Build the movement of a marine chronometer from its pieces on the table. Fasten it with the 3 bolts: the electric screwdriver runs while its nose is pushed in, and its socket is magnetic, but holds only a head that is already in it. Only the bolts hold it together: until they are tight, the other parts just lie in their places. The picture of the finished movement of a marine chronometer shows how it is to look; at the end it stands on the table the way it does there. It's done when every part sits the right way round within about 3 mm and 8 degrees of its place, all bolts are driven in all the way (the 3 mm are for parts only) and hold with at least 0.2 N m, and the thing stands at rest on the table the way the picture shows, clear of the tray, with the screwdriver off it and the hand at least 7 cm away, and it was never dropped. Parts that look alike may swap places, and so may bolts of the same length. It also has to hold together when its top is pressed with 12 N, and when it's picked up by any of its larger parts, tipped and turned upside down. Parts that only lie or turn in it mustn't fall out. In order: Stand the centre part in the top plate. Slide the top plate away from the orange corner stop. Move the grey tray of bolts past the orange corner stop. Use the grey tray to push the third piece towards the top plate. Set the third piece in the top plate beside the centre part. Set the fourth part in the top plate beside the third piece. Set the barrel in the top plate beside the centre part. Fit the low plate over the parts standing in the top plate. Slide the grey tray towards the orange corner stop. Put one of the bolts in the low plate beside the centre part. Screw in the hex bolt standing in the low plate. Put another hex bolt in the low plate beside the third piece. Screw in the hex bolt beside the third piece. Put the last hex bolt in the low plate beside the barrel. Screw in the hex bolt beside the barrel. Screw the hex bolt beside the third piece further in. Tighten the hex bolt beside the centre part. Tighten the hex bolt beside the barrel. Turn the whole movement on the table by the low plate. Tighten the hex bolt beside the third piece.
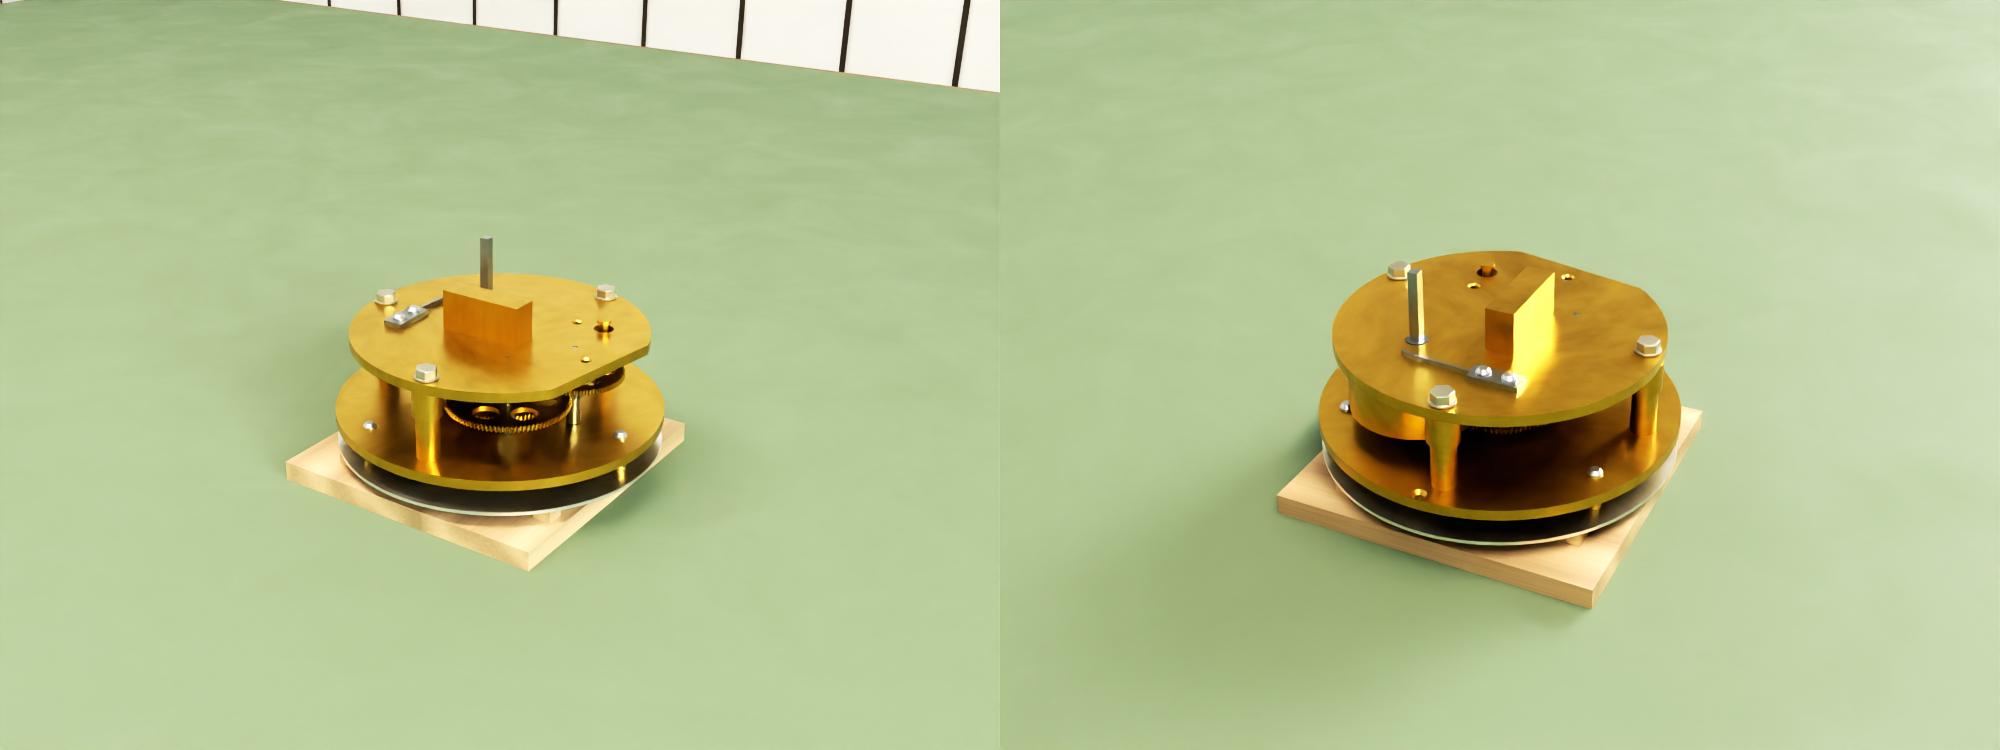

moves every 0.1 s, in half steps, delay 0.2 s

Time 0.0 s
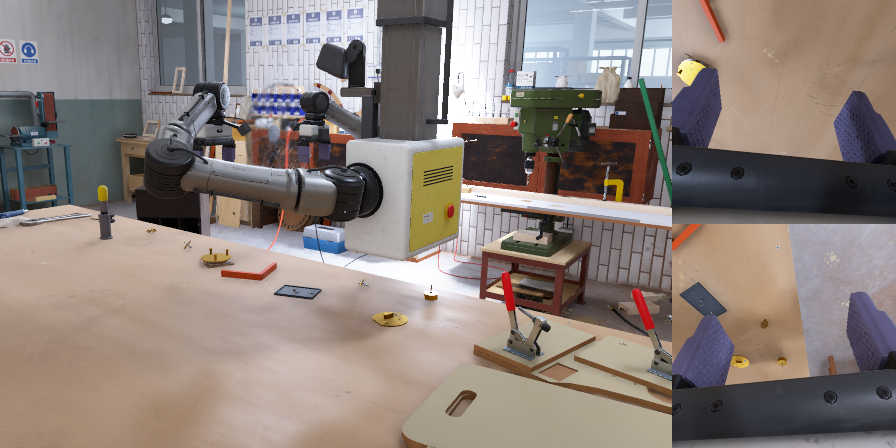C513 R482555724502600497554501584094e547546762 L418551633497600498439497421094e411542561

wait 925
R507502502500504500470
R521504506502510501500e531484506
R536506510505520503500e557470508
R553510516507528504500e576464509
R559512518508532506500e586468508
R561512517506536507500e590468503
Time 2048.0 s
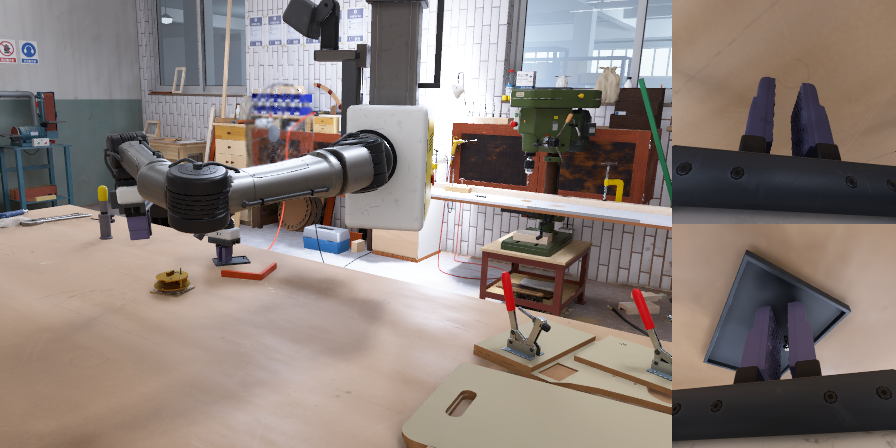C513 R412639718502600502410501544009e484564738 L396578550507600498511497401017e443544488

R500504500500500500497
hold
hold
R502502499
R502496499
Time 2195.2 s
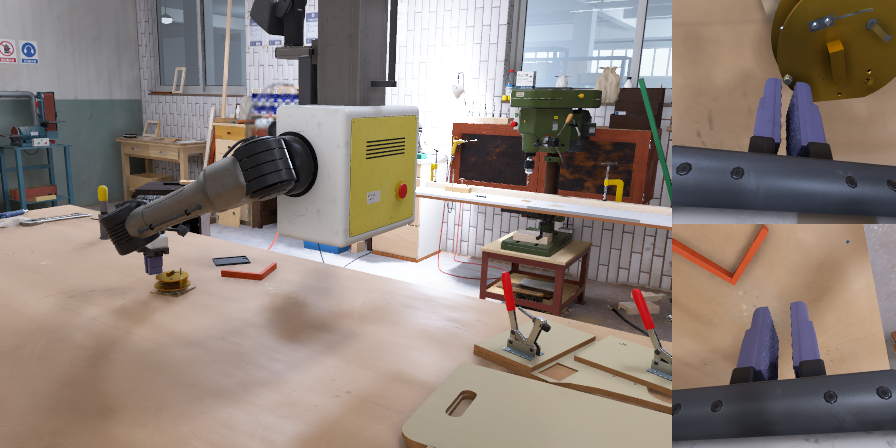C513 R456578709506599490579502561015e536550716 L373627644500600497563498422009e387575566

hold
L500502500500502500497
hold
hold
L500500500500500500507
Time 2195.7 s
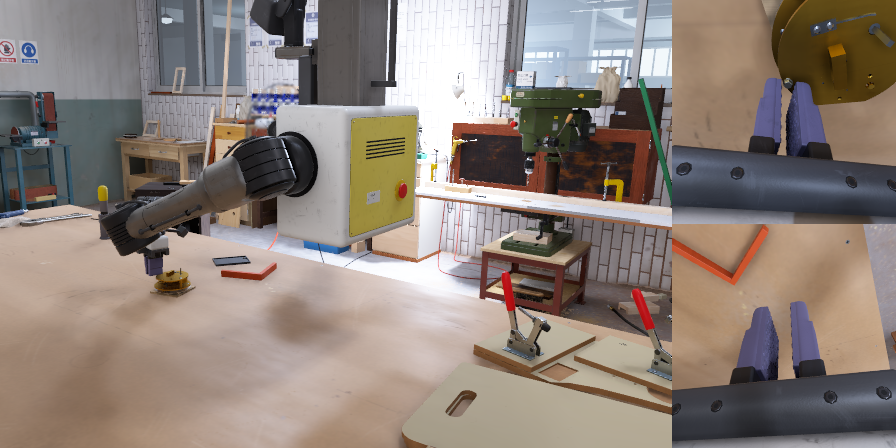C513 R456578709506599490579502561015e536550716 L374628644500600497564498423009e387576566

L500498500500500500497
hold
hold
L499500501500514500500
L496500504500534500500
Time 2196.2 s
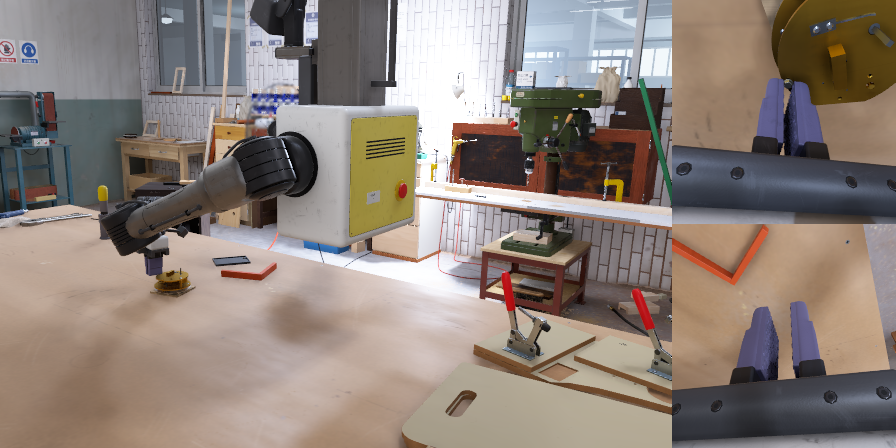C513 R456578709506599490579502561015e536550716 L374628644500600497564498423006e387576566

L496500507500562500500e497484508
L497500511500588500500
L498500513500604500500
L500500514500608500507
L502500514500608500500e500482514
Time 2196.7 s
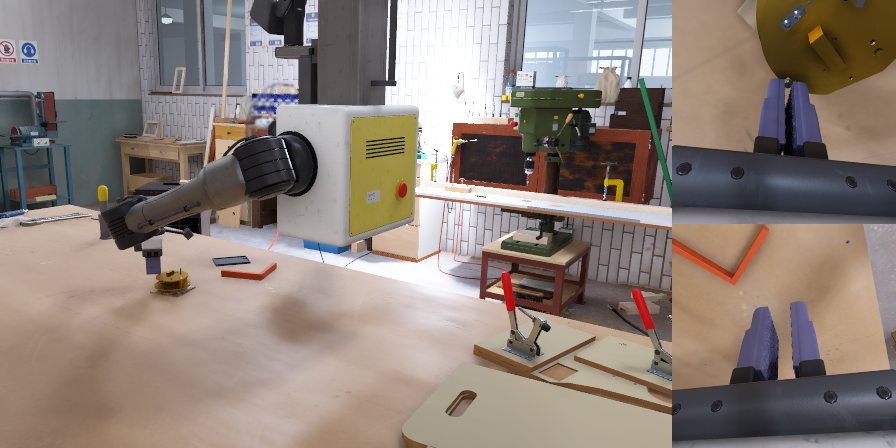C513 R456578709506599490579502561015e536550716 L372628646499600497526497404005e387573568

L507500513500608500500
L508500512500608500500
L510502510500608500500
L513502507500608500500
L514502506500608500500e497488506
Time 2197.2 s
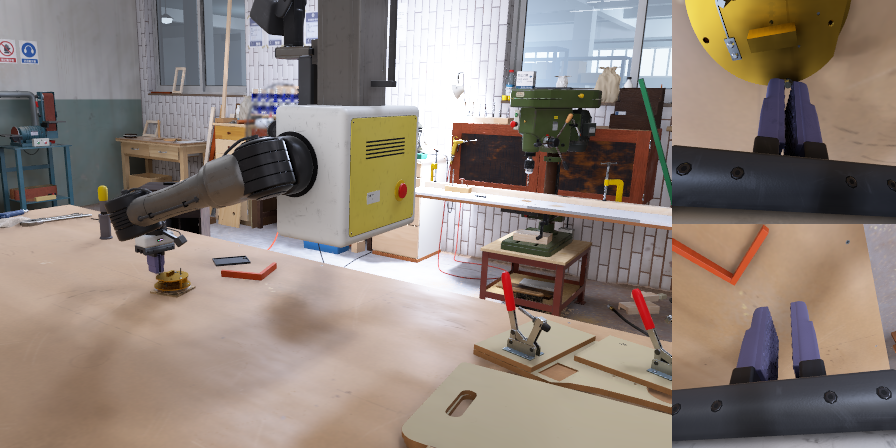C513 R456578709506599490579502561015e536550716 L371628652496600499426497432005e387570572

L514502503500608500500
L516502502501608499500
L514502498501608499500
L514500495500608500500e494488497
L510500493500594500500
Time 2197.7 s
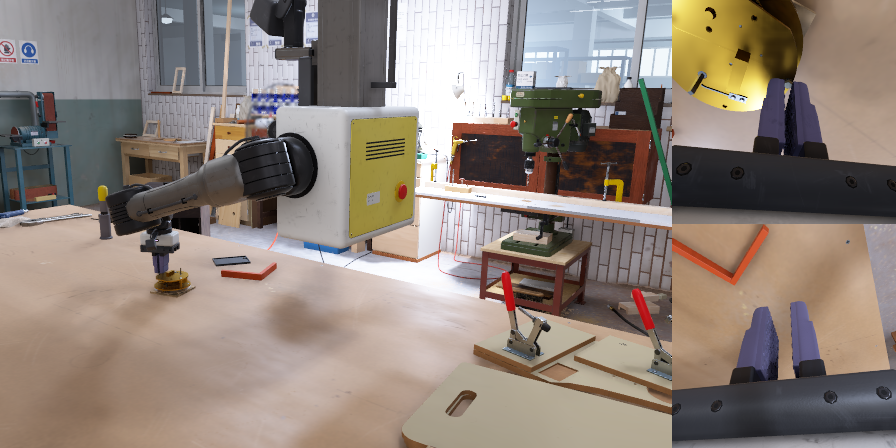C513 R456578709506599490579502561015e536551716 L376628655498600502403497524005e387567573

L507500493500572500514
L504498496500546500505
hold
hold
L500500500
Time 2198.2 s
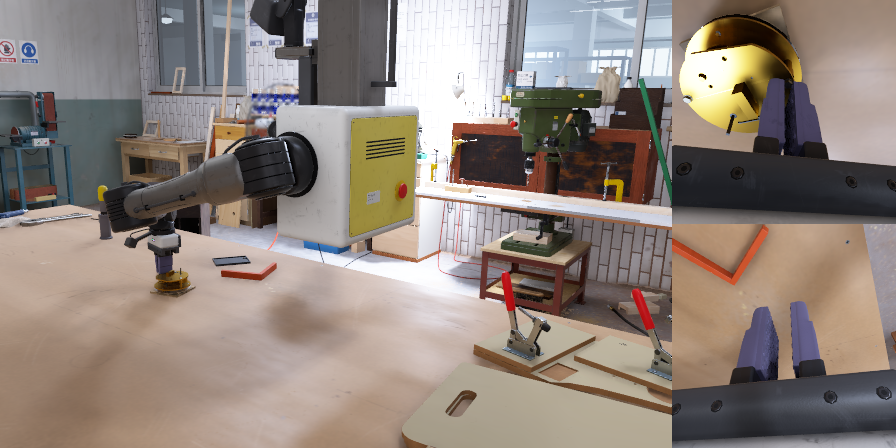C513 R456578709506599490579502561015e536550716 L380628654499600503438497578005e386566571

L500498500
L500496500
L500494500
hold
hold
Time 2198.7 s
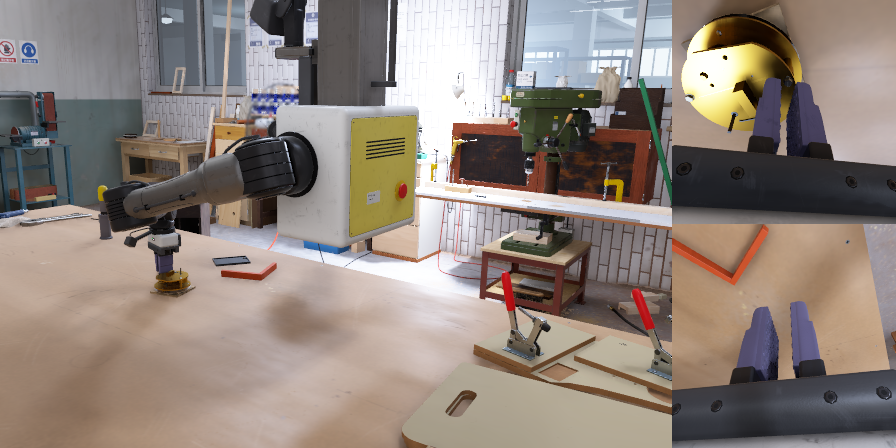C513 R456578709506599490579502561015e536550716 L380627654499600503439497579010e386565571

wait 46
L499500501500484500500
L496500501500460500500
L493500504500430500500
L490500507500408500500e504502507
L489500505500396500500
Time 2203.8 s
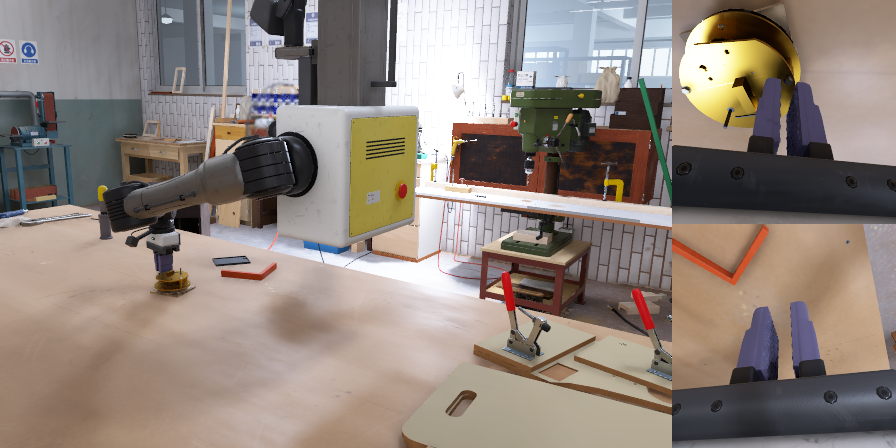C513 R456578709506599490579502561015e536550716 L379627654499600503428497570010e386566571

L484500504500392500500
L484500498500392500500
L486500497500392500500e501504499
L487500495500392500500
L489500494500392500500
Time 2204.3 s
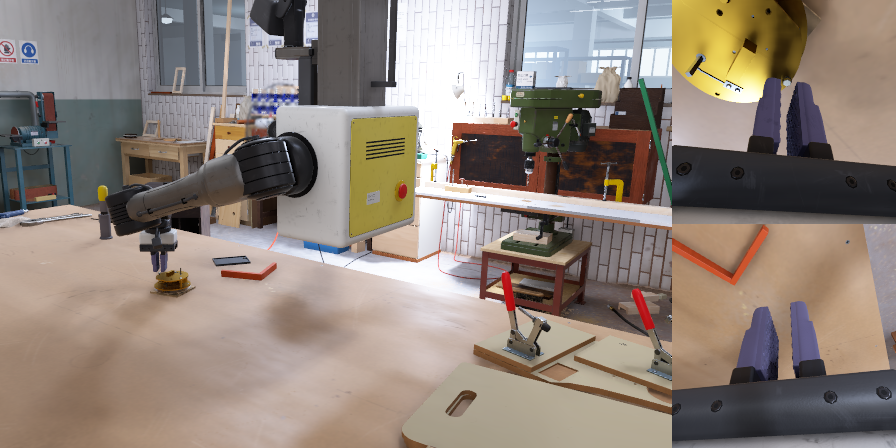C513 R456578709506599490579502561015e536550716 L374627654497600501401497486010e387568572

L492500491500392500500
L493500487500392500500
L495500486500392500500e495508486
L496500487500392500500
L499500487500392500500
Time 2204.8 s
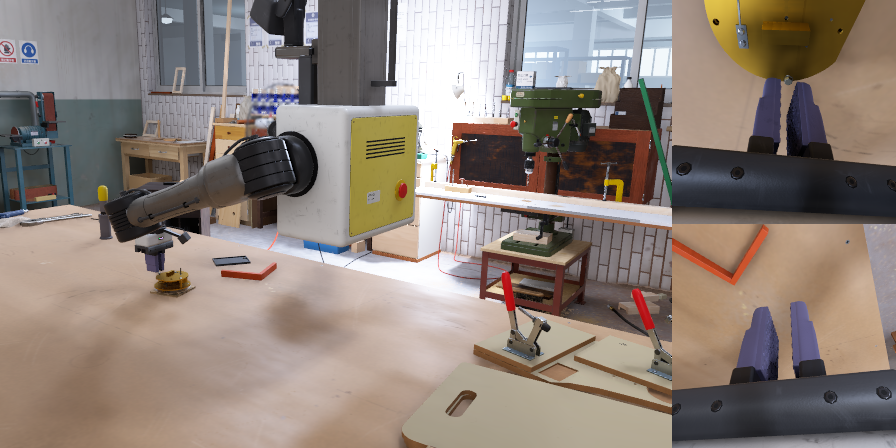C513 R456578709506599490579502561015e536550716 L371627650497600498450497414010e387570570

L503502486500394500500
L505502487500410500500
L506500492500434500500e500506492
L504502496500462500500
L500504500500486500500
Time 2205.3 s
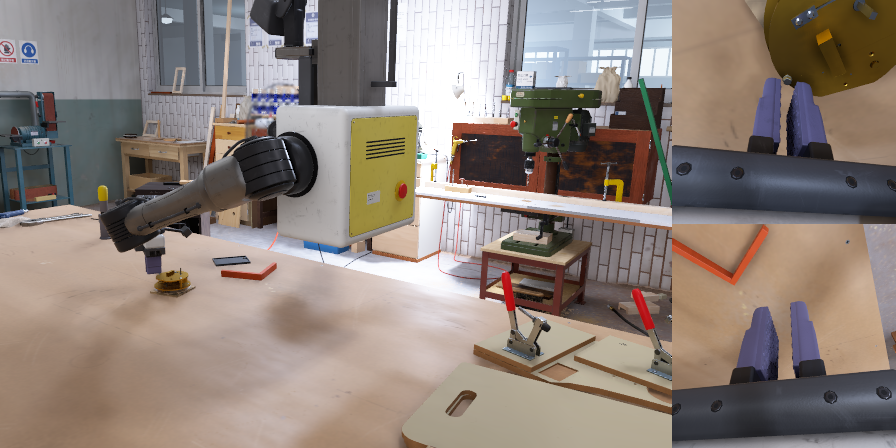C513 R456578709506599490579502561015e536550716 L373627644500600497549497413010e387574566

hold
L501502501500500500500
hold
L500502500500500500497
hold
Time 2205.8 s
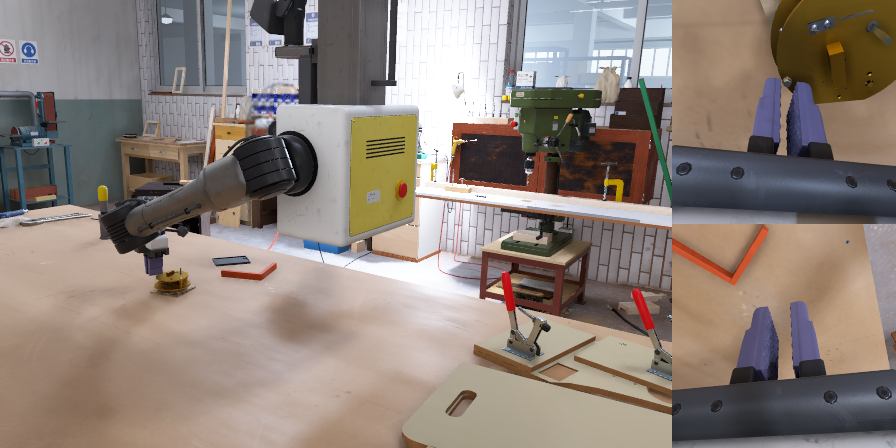C513 R456578709506599490579502561015e536550716 L374628644500600497563497423010e387575566

hold
hold
hold
L500500500500500500497
hold
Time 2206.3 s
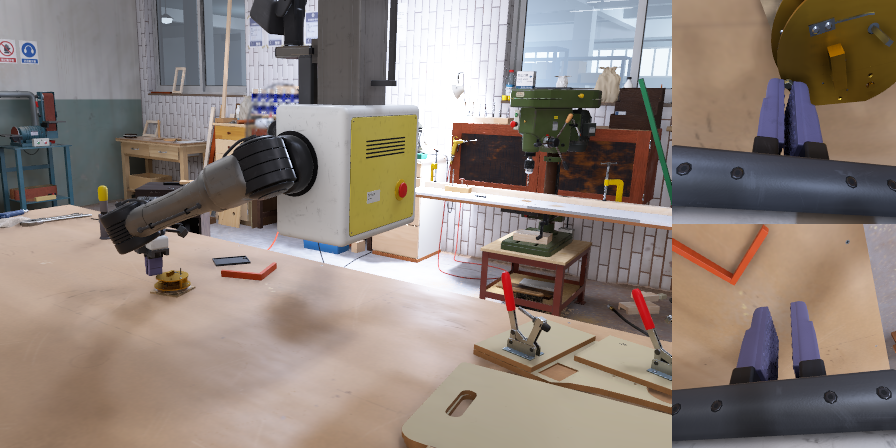C513 R456578709506599490579502561015e536550716 L374628644500600497563497423005e387575566

hold
L500500500500502500507
L499500501500518500500
L498498504500540500500
L497498508500568500500
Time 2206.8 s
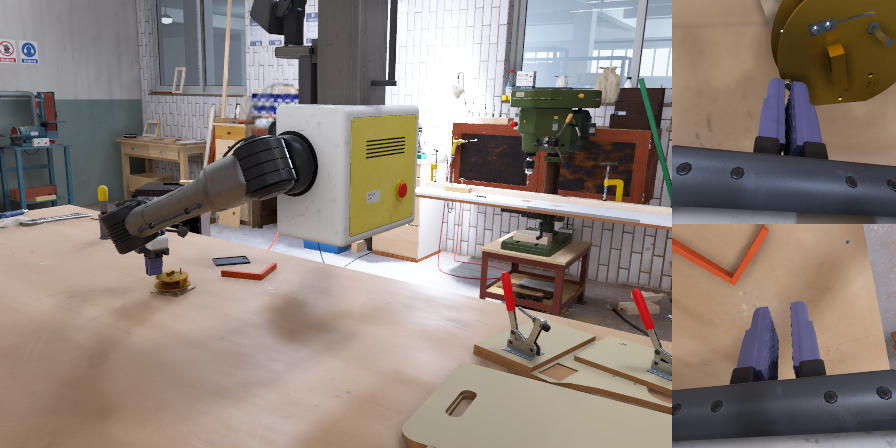C513 R456578709506599490579502561015e536550716 L374628644500600497563497422005e387575566

L497500511500592500500
L500500514500604500500
L501500513500608500500e497480514
L504500513500608500500
L507500513500608500500
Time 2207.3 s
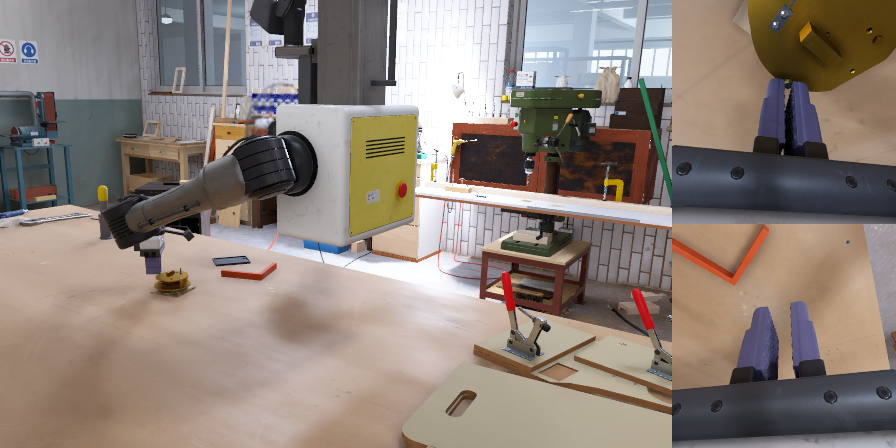C513 R456578709506599490579502561015e536550716 L371628647498600497502497400005e387572569

L508500512500608500500
L510500510499608499500
L513500507499608499500e500486508
L514500506500608500500
L514500503500606500500
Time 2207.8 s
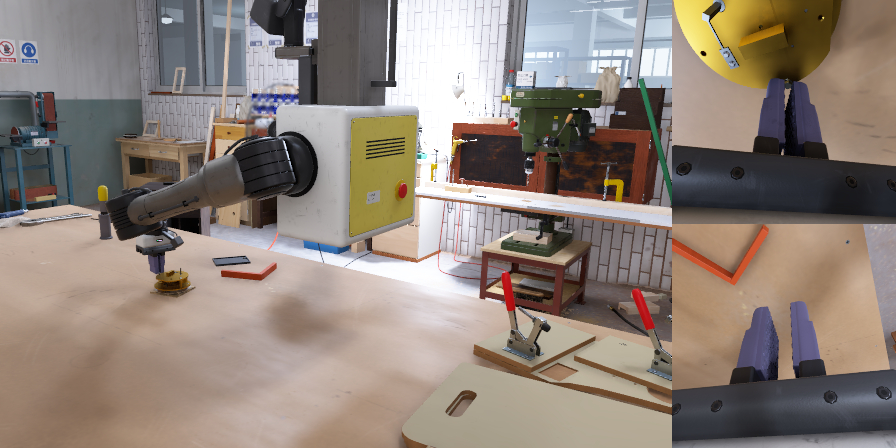C513 R456578709506599490579502561015e536550716 L372628652496600499417497444005e388569572

L514500500500606500500
L513500499501608499500e494490497
L513500496501606499500
L509500495500590500500
L507500496500568500514
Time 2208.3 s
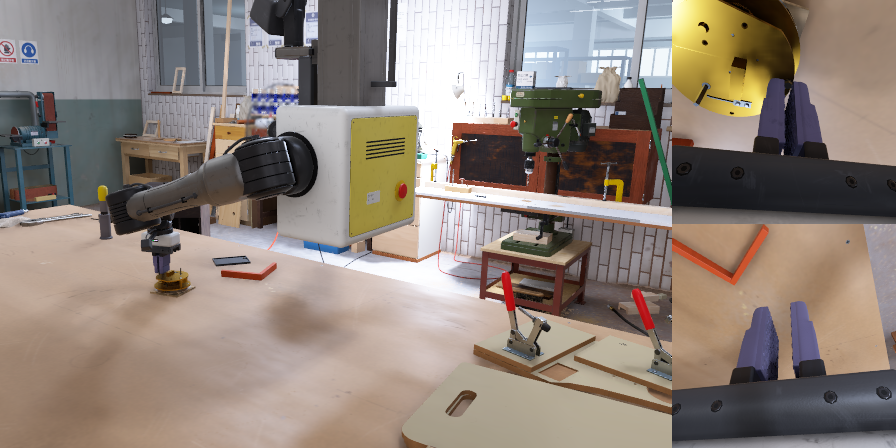C513 R456578709506599490579502561015e536550716 L377628655497600502408497538005e387566573

L503500497500540500505
hold
hold
hold
L501498499
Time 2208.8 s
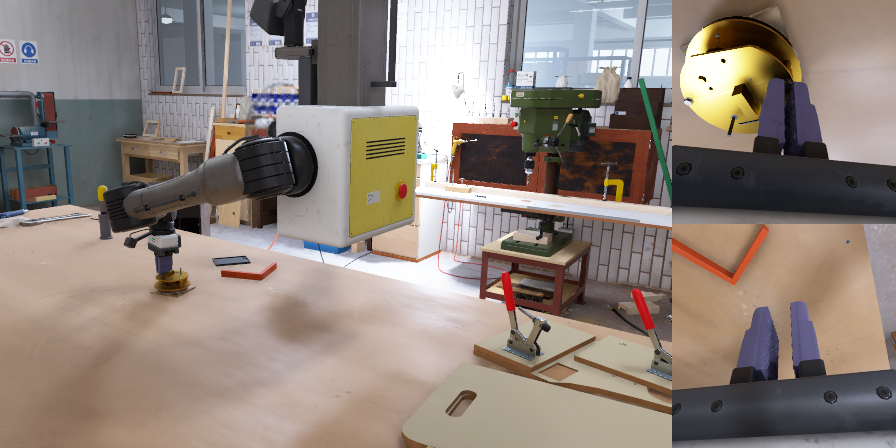C513 R456578709506599490579502561015e536550716 L380628654499600503439497579005e386566572

L501496499
L500494500
hold
hold
hold
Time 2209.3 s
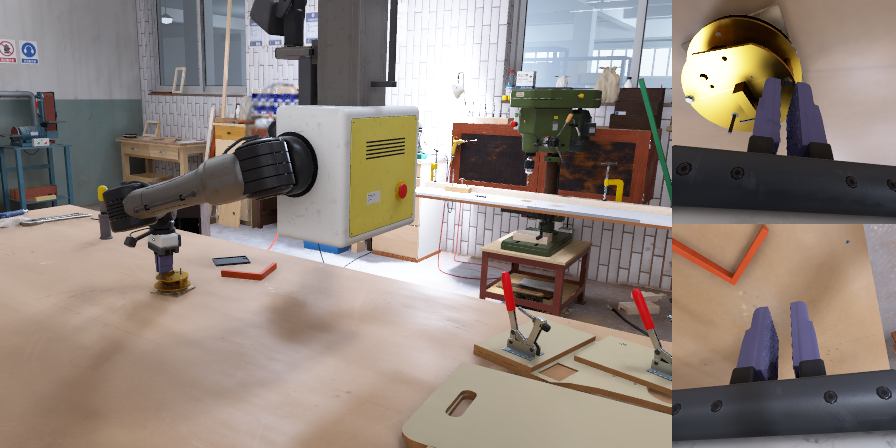C513 R456578709506599490579502561015e536550716 L380628654499600503439497579010e386565571

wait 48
L500500500500494500500
L497500503500474500500
L496500504500450500500e504498507
L493500507500422500500
L488500508500402500500
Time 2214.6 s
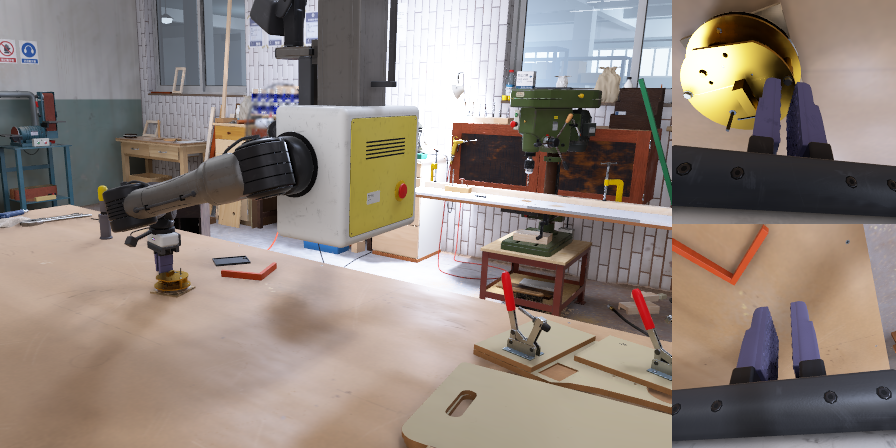C513 R456578709506599490579502561015e536550716 L379627654499600503433497574010e386566572

L486502502500394500500
L486500500500392500500e500506500
L486502497500392500500
L486500497500392500500
L487498493500394500500
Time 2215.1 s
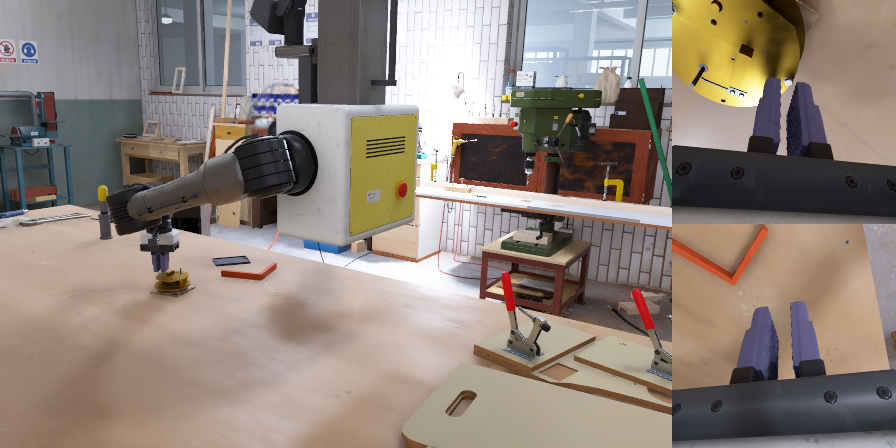C513 R456578709506599490579502561015e536550716 L375628655497600501400497498010e387567573

L489500491500392500500e497506491
L490500490500392500500
L492500488500392500500
L496500487500392500500
L500502486500392500500e498512483
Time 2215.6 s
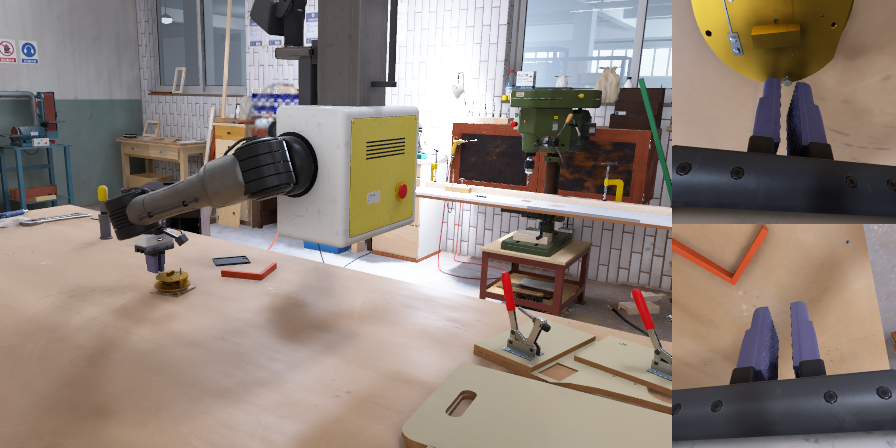C513 R456578709506599490579502561015e536550716 L371627650497600498447497415010e387569571

L503500486500394500500
L502500487500400500500
L503500489500418500500
L504500493500442500500
L503504497500472500500
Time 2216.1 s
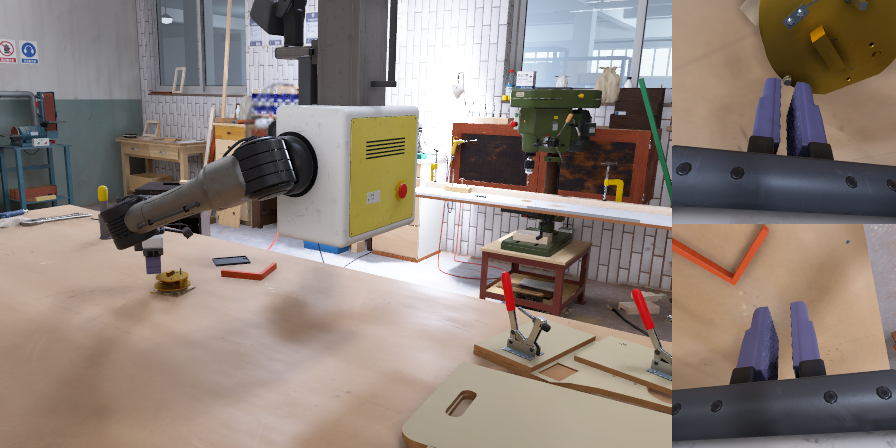C513 R456578709506599490579502561015e536550716 L372627645500600497540497408010e387573567

hold
L500504500
hold
L500502500500500500500
L500500500500500500497
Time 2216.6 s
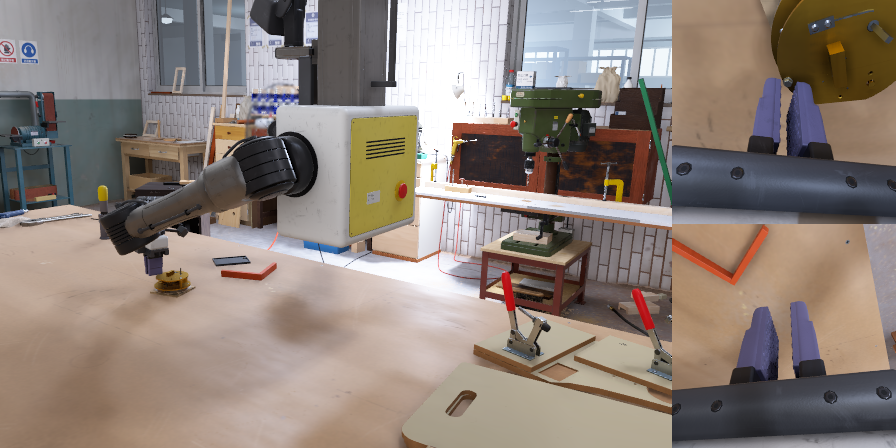C513 R456578709506599490579502561015e536550716 L373628644500600497563497422010e387575566

hold
hold
hold
hold
L500500500500500500497
hold
